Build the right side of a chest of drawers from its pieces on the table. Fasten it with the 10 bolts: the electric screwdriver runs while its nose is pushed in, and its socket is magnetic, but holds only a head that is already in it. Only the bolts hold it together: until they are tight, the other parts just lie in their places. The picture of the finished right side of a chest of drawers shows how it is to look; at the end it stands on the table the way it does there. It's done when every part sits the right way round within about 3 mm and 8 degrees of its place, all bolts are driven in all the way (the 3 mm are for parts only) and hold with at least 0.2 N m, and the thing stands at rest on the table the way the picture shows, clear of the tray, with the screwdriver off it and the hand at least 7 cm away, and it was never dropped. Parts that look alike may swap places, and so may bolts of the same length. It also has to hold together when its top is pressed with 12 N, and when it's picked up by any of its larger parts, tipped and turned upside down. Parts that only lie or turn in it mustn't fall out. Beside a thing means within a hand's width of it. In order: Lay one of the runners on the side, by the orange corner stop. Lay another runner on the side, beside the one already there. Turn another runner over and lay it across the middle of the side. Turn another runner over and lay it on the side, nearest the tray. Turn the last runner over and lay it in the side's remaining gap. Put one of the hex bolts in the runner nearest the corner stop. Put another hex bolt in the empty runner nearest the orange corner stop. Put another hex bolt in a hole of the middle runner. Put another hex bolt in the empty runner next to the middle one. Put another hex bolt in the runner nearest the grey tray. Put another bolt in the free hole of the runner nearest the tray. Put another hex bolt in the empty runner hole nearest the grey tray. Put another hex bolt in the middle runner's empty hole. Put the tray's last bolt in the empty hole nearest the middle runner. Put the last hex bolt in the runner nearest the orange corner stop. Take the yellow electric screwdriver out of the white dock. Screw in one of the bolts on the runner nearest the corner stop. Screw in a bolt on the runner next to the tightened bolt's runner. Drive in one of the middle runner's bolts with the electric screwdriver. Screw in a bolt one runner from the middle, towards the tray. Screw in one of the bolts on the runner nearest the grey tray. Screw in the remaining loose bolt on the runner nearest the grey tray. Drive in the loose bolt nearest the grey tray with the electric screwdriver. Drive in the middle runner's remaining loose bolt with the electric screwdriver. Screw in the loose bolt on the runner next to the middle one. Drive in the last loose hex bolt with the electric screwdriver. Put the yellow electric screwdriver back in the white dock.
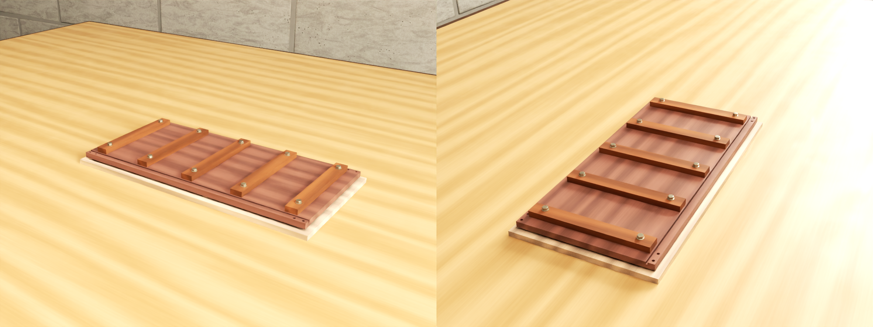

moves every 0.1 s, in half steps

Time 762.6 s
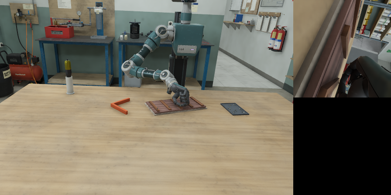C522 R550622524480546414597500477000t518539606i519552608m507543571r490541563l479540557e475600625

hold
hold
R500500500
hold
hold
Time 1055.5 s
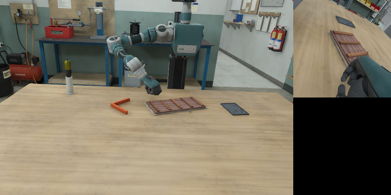C522 R516623564513599511589494455000t517535606i518558608m506544574r490540566l478539559e448562637

R570454491500524500500
R594460490500532500500
R607470487500536500500
R611480487500538500500
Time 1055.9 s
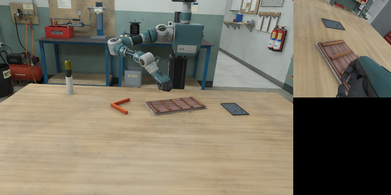C522 R534616561515599508577494436000t517535606i518558608m506544574r490540566l478539559e450564631

R615486486500540500500
R615488488500540500500
R615492486500542500500
R615494486498542500500
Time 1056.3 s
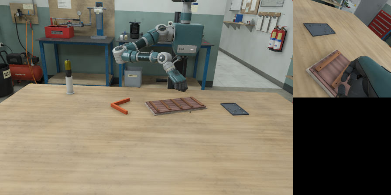C522 R557614558516599504556494418000t517535606i518558608m506544574r490540566l478539559e461574618

R615494486498542500500e595562419
R615496488498540500500
R615498488498540502500
R617502488500540502500
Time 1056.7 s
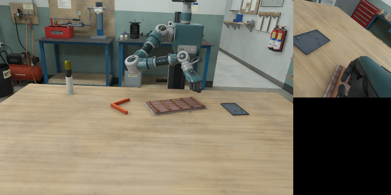C522 R580613555516599499532494405000t517535606i518558608m506544574r490540566l478539559e482586602

R617504486500540500500
R615508484500540500500e643526454
R613514488498540502500
R611518489498540502500
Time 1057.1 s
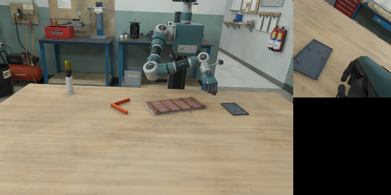C522 R603615552515599495504494400000t517535606i518558608m506544574r490540566l478539559e512593592

R612522490500538500500e644510488
R609524489500538500500e636490489
R607528489498536500500e627464483
R592530490498532500500e607450483
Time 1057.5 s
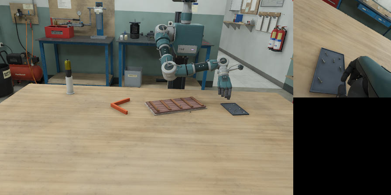C522 R625621550513599491478494403000t517535606i518558608m506544574r490540566l478539559e539591590

R562532494498522500500e573458487
R532526498500512500500
Re514490499
hold
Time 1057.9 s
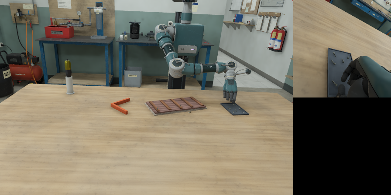C522 R631625549512599490471494405000t517535606i518558608m506544574r490540566l478539559e550586589

hold
R500500502500500500500
hold
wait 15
R500500502
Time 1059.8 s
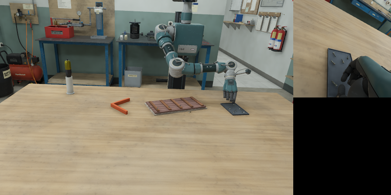C522 R631625549512599490471494405000t517535606i518558608m506544574r490540566l478539559e550585589

R502502500502500500500e500492494
R502504500502498498500
R502502500504498498500e497484490
R502502500
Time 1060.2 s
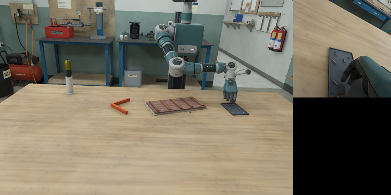C522 R632626549513599492471496404000t517535606i518558608m506544574r490540566l478539559e549584588

R504500498504498500500e499482490
R504504500e499484490
R502502498504498498500
R502504500e498488494
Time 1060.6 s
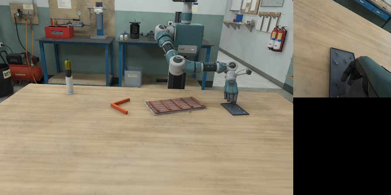C522 R632627548514599495473499404000t517535606i518558608m506544574r490540566l478539559e549581586

R502504500504500498500
R504502500504498500500
R504502502504498498500
R504504500502498498500
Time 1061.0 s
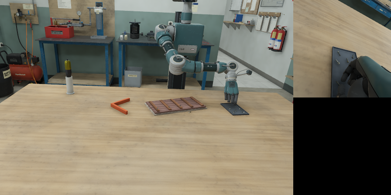C522 R633627548515599497474501404000t517535606i518558608m506544574r490540566l478539559e549580585

R502506500
R502508500502500500500
R502510502
R500510502
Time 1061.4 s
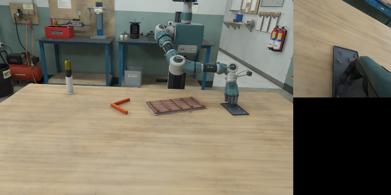C522 R633629548516599498474503404000t517535606i518558608m506544574r490540566l478539559e549580586

R500508502
R500508502
R500500502t501501500
R500498502
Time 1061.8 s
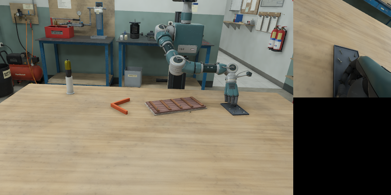C522 R633630548516599498474502404000t517536606i518557608m506544574r490540566l478539559e550581586

Ri500501501
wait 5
Ri500499500
Rt499504500i500495500
hold
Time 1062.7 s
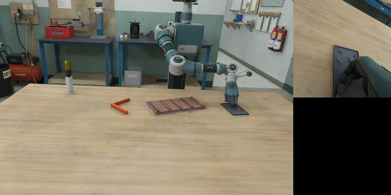C522 R634630548516599498474502404000t518537606i519557608m506544574r490540566l478539559e550581586

Rt500504500i501495500
Rt500504500
Rt500499500i500499500
R500502502t501501498i500498498m500500498r500500498l501501499
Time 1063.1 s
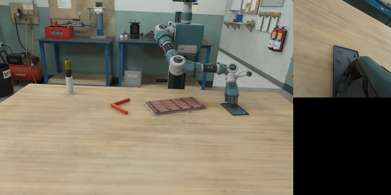C522 R634629548516599498474502404000t517540607i519553608m506544574r490540566l478539559e550581586

Rm500500497r500500497l501501498
Rt501503499i501497499m500500497l501500497
Rm500500497r500500497l500500498
Ri500498500m500500497l500500498
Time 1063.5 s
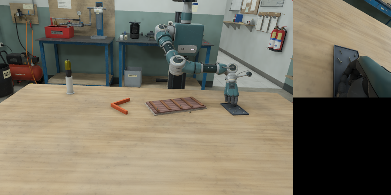C522 R633630548516599498474502404000t518540606i520552608m507544571r490540563l479539557e550581586

Rt500502499i500498499r500501498
Rl500501499
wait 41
Rt500503499
hold
hold
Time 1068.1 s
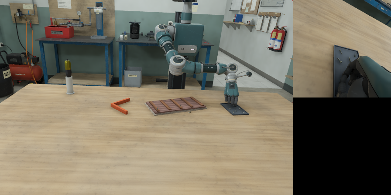C522 R634630548516599498474503404000t517540606i519552608m507544569r490541561l479540555e550581586

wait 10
Rt500502499
R500498502
R498490500500498502500i500499500
R490472499500494504500t500501499m500500501r500500501l500499501
R480454495501486510500m500500502r500499502l500499502e480458475
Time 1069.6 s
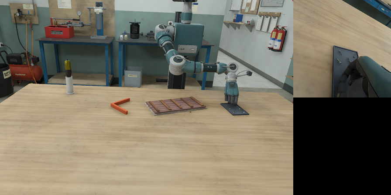C522 R633628548514599499475502403000t517540606i519553608m507544569r490541561l479540555e549580586

R461446489503472522500e467434462
R445448482504460532500m500500502
R435456482502454536500
R433464484499452538500
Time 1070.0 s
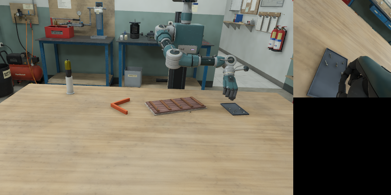C522 R622618545496600502499502400000t517540606i519553608m507543571r490540563l479539557e541568579

R433472484495450538500t500501500
R435478484492450537500r500500501
R433482484490452537500
R435486486488452535500
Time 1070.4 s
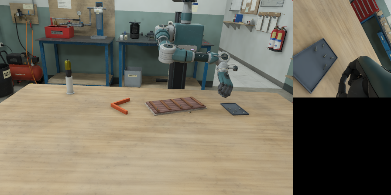C522 R608613541471595491533501405000t517540606i519553608m507544571r490540564l479539557e530560576

R433490488484452535500
R433492488482452531500
R431496489478452530500
R429500489476452528500
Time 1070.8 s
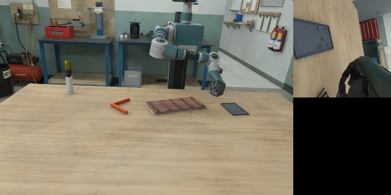C522 R595611538459586471559501419000t517540606i519553608m507544571r490540564l479539557e517554575

R427504489474452528500e417470514
R425506489472452524500
R427510489469452522500
R427516489467452518500
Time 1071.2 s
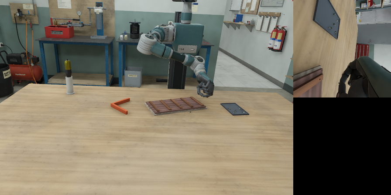C522 R579611533461567437585500447000t517540606i519553608m507544571r490540564l479539557e499549579

R429522487467452516500e407502544
R433530488471456512500
R451534491478468507500
R470536496486480505500
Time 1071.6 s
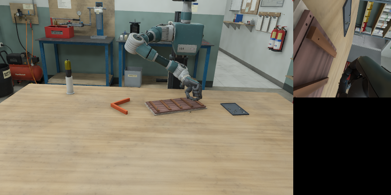C522 R566616530477550416596500474000t517540606i519552608m507544571r490540564l479539557e482551588

R490522499492490503500
hold
hold
R500498500
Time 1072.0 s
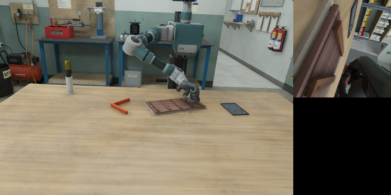C522 R565619530481547414598500478000t517540606i519552608m507544571r490540564l479539557e480554589

hold
hold
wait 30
Ri500499499
hold
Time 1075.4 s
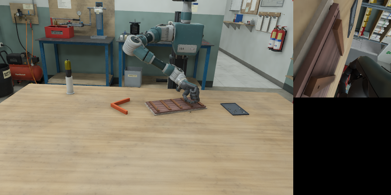C522 R565619529480547414597500478000t517540606i519552608m507544571r490540564l479539557e480554590

hold
Rt501501500
hold
hold
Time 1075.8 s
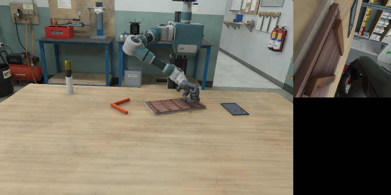C522 R565619529480547414597500478000t518540607i519552608m507544571r490540564l479539557e480554590

hold
hold
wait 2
Rt500501499
hold
